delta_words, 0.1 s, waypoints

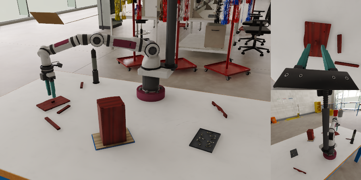R -484 589 1268, 0 100 0, 74 0 -67, 37. Camera 649, -1 41 91, 100 2 0

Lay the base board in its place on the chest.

R left 1 away 1 tipaway 0 close 13
